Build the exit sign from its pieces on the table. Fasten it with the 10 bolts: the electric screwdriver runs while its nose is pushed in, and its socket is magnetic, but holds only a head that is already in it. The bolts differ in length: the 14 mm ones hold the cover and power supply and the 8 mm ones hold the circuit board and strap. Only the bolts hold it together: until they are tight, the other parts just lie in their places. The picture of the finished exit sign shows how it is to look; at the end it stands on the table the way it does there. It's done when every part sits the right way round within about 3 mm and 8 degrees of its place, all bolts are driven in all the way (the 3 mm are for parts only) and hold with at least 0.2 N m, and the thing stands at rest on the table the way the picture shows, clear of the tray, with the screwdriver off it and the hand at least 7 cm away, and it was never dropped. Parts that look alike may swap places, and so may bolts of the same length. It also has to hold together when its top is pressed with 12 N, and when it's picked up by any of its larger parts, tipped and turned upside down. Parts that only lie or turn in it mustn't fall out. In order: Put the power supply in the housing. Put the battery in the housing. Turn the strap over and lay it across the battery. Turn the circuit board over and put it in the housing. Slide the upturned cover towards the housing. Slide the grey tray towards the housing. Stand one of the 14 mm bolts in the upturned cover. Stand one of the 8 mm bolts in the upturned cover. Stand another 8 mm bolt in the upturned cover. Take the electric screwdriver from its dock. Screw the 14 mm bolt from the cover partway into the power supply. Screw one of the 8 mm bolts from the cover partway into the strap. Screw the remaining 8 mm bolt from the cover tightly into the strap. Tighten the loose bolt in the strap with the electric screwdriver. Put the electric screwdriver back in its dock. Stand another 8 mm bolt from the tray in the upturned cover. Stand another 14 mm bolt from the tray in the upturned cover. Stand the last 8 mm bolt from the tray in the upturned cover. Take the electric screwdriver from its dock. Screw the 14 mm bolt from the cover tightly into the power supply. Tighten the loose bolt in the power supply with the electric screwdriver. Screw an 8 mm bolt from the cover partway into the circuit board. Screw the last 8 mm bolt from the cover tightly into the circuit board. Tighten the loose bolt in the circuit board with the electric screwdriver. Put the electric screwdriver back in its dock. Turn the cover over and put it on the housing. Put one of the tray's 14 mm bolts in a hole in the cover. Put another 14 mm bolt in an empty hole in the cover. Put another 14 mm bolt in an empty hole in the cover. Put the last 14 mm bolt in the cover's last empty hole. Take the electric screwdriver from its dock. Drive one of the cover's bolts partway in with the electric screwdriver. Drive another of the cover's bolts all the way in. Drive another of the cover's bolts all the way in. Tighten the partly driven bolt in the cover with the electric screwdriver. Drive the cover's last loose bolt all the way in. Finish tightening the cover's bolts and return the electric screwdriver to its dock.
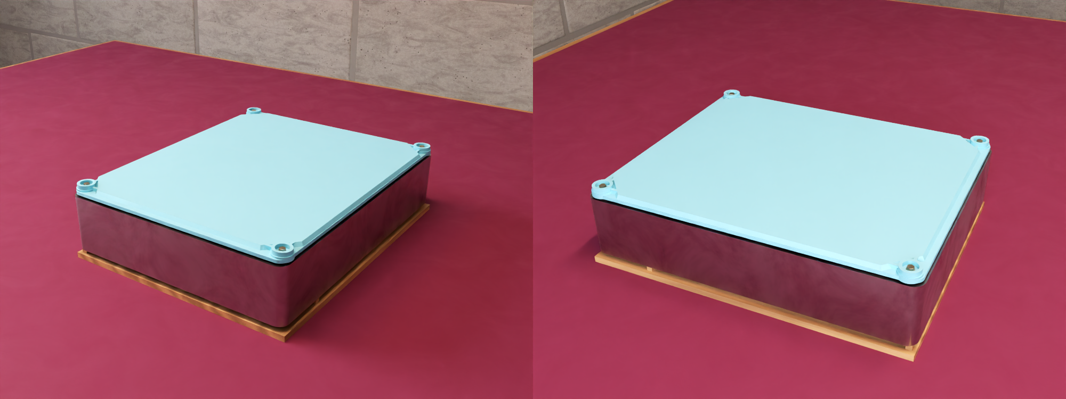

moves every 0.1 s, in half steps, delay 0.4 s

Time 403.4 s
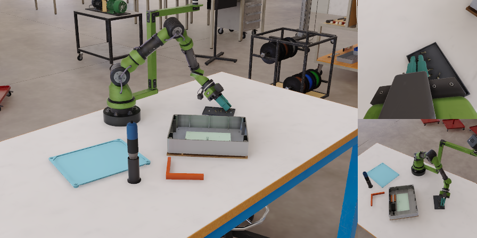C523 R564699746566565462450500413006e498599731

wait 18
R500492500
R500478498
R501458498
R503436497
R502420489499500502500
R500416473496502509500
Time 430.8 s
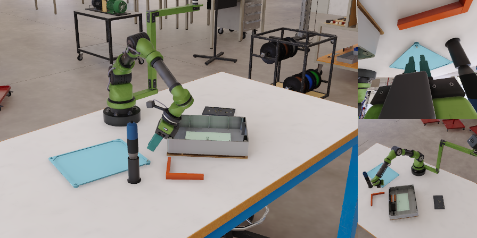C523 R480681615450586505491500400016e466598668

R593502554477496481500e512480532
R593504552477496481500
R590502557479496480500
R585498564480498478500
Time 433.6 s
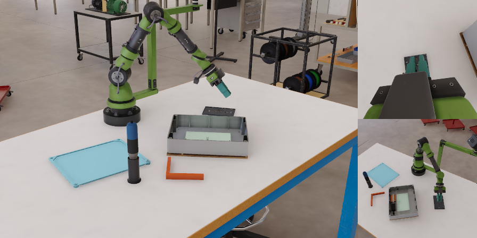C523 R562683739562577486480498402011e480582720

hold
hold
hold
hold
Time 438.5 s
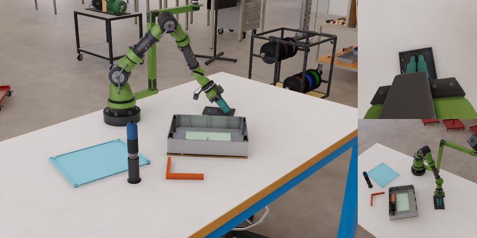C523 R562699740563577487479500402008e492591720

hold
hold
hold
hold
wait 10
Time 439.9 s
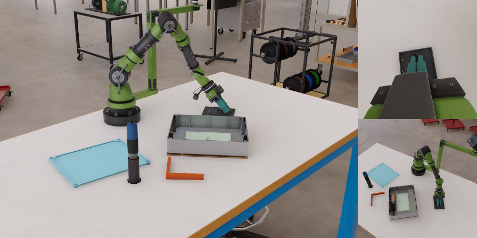C523 R562699740563577487479500402006e492591720

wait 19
R500500500500500500506
R500492500
R502478500
R501454498
R499430494
R496418482499500504500
R493416471496500509500
R489438445492500516500
R484474415488500526500
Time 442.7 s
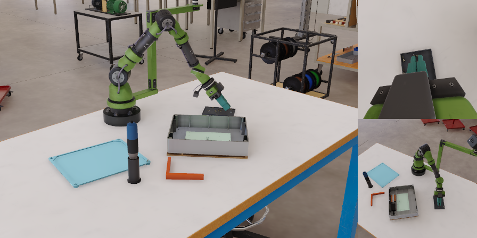C523 R562692739563576487479500402006e485585720

R482500397487498530500
R481510396485498532500
R483510395485498532500
R483504393485498532500
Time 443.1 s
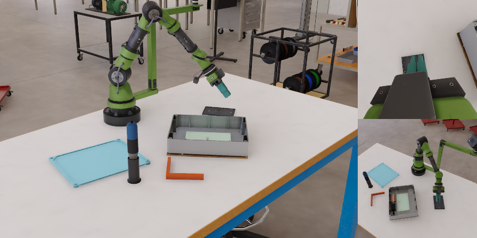C523 R560677730556581483479494402006e474579715

R482498391485498532500
R481496394485498532500
R479500394487498532500
R475502397489498529500
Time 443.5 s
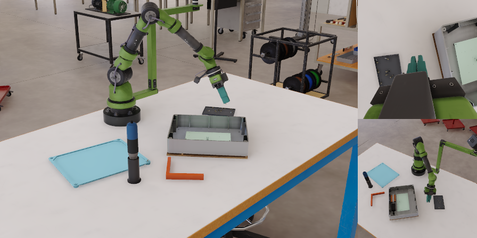C523 R557678707536590475484479404006e475580707

R466500401491498531500e510518465
R456498402495498532500
R449500405501496531500
R440502412507496529500
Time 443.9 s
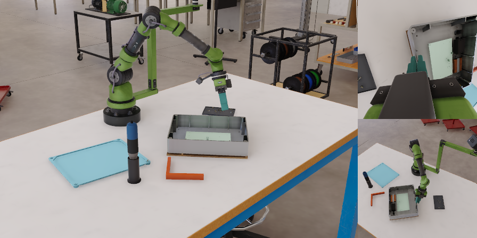C523 R552678684514593466491467406006e478584700

R435500419513498528500
R432498424515498529500
R431496426517498529500
R427498427519498526500
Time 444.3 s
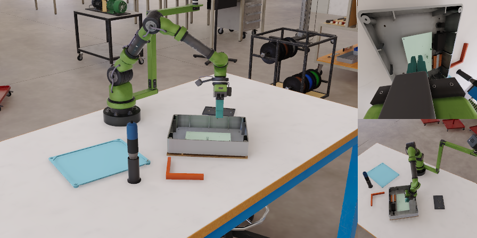C523 R542678663494593465501465406006e478587692

R427500425519498526500
R429502425519496528500
R429500425517496529500
R429498426517498529500
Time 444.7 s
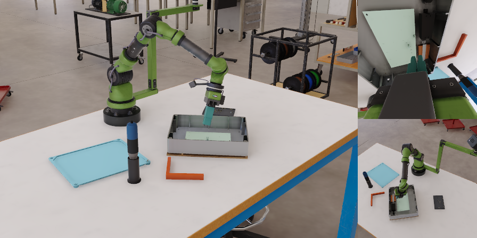C523 R527677646474594476508478403006e476590684

R434510429516498525500
R442532438516498523500
R459556456510498516500e509556459
R479572480
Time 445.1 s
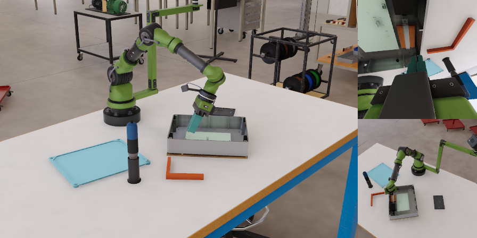C523 R511677630455589489513494401006e478598676

R495568495
R501550498
R502528500500500500500
R502510500
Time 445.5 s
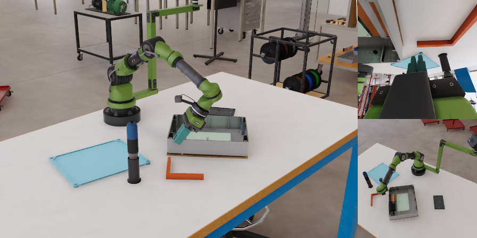C523 R500686619443582497514506401006e480609667

hold
hold
hold
hold
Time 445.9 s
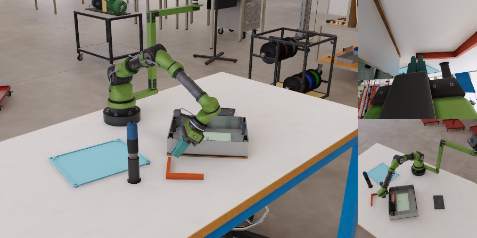C523 R500695618443582497514506401006e481612666

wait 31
R498502499
R493502498
R491502496
R491502496
R491504498
R491504498
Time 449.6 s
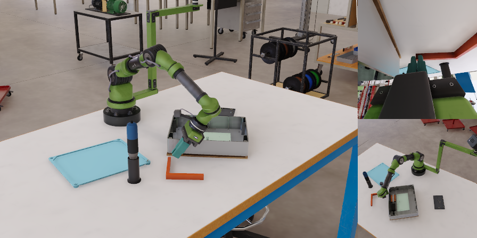C523 R500695618443582496514505401006e481612666

R494504499
R498504499
R500506500
R500506500
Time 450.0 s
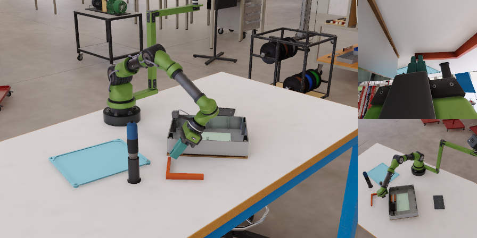C523 R498696617443582496514505401006e480612665

R500500500
hold
hold
hold
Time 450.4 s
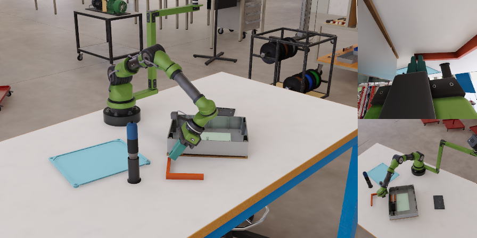C523 R497697617443582496514505401006e480612665

hold
hold
hold
R500500500500500500514
R500500500500500500508
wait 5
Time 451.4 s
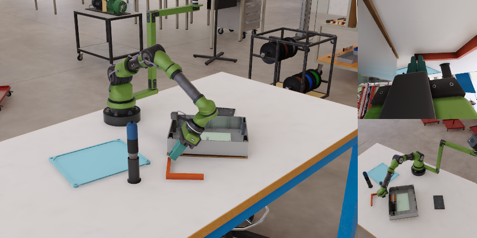C523 R497697617443582496514505401015e480612665

hold
hold
hold
hold
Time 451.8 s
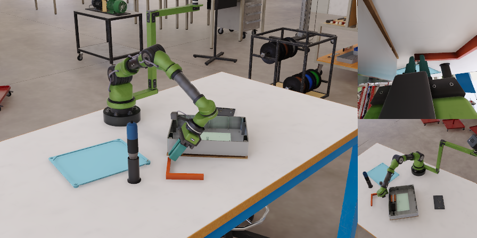C523 R497697617443582496514505401014e480612665

R500500500501500498500
R502500500502500489500
R502498500501500479500
R500496502501498471500
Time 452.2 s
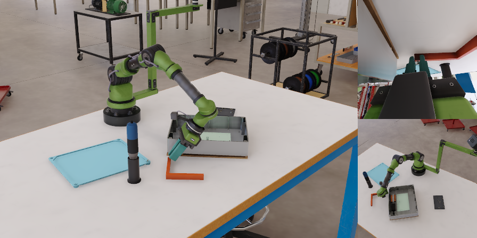C523 R497697617443582496514505401014e480612665

R500494500502498465500
R502494500503498462500
R502496500503498460500
R502496500503500460500
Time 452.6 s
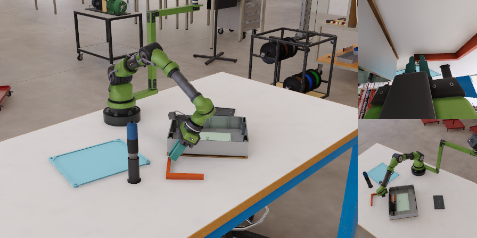C523 R498697617452588497515505401014e473607664

R500496500503500462500
R500496500503498470500
R500496500501498477500
hold
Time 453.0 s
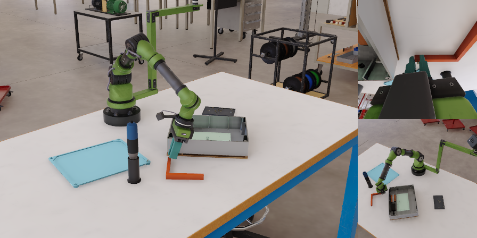C523 R498696617479598498518502402014e459599664

hold
hold
hold
hold
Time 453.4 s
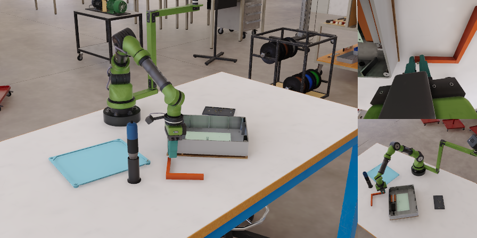C523 R498695617499600499518499402014e451596664

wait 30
R500500500501500498497
hold
R500500500500500500500
R500500500500500500497
hold
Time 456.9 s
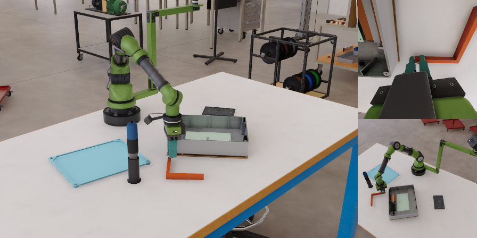C523 R498695617500600500518500402014e451596664

R500500500500500500497
hold
hold
hold
